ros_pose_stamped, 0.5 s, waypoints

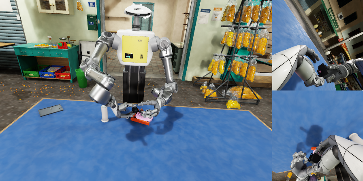R 674 23 166, -48 87 -13, -9 -20 -98, 29, tips 15 27 134, 25 72 135, 7 72 136, -11 46 62. L 655 71 164, 29 -95 4, -94 -28 20, 59, tips 12 -13 134, 26 -89 136, 7 -88 136, -11 -43 71. Base. Camera 1391 39 628, -90 -1 -43, -3 100 5
right_pose: {position: {x: 0.6738, y: 0.0227, z: 0.1663}, orientation: {x: -0.743, y: -0.121, z: 0.219, w: 0.621}}
right_gripper: {position: 0.0292}
right_thumb: {thumb_x: 0.0147, thumb_y: 0.0267, thumb_z: 0.1338}
right_index: {index_x: 0.0254, index_y: 0.0719, index_z: 0.1353}
right_middle: {middle_x: 0.0070, middle_y: 0.0723, middle_z: 0.1355}
right_ring: {ring_x: -0.0109, ring_y: 0.0457, ring_z: 0.0616}
left_pose: {position: {x: 0.6548, y: 0.0709, z: 0.1640}, orientation: {x: 0.596, y: -0.354, z: 0.535, w: 0.483}}
left_gripper: {position: 0.0595}
left_thumb: {thumb_x: 0.0124, thumb_y: -0.0128, thumb_z: 0.1340}
left_index: {index_x: 0.0256, index_y: -0.0886, index_z: 0.1355}
left_middle: {middle_x: 0.0071, middle_y: -0.0884, middle_z: 0.1356}
left_ring: {ring_x: -0.0111, ring_y: -0.0434, ring_z: 0.0709}
base: {forward: 0.0000, left: 0.0000, turn_left: 0.000}

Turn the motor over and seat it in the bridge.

right_pose: {position: {x: 0.6738, y: 0.0229, z: 0.1663}, orientation: {x: -0.743, y: -0.121, z: 0.219, w: 0.621}}
right_gripper: {position: 0.0144}
right_thumb: {thumb_x: 0.0146, thumb_y: 0.0348, thumb_z: 0.1322}
right_index: {index_x: 0.0254, index_y: 0.0670, index_z: 0.1340}
right_middle: {middle_x: 0.0069, middle_y: 0.0686, middle_z: 0.1345}
right_ring: {ring_x: -0.0108, ring_y: 0.0454, ring_z: 0.0620}
left_pose: {position: {x: 0.6548, y: 0.0711, z: 0.1640}, orientation: {x: 0.596, y: -0.355, z: 0.534, w: 0.483}}
left_gripper: {position: 0.0597}
left_thumb: {thumb_x: 0.0128, thumb_y: -0.0126, thumb_z: 0.1340}
left_index: {index_x: 0.0256, index_y: -0.0888, index_z: 0.1355}
left_middle: {middle_x: 0.0070, middle_y: -0.0885, middle_z: 0.1356}
left_ring: {ring_x: -0.0111, ring_y: -0.0434, ring_z: 0.0710}
base: {forward: 0.0000, left: -0.0004, turn_left: 0.000}
